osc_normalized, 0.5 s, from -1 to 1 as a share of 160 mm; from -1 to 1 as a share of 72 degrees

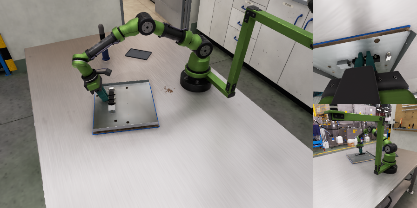R 483 -60 31, -32 10 -94, -30 -96 0, 12. Camera 634 802 752, -33 -66 -67, -90 44 0

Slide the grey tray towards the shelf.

[-0.146, -0.169, 0.186, -0.011, -0.023, -0.031, 0.75]
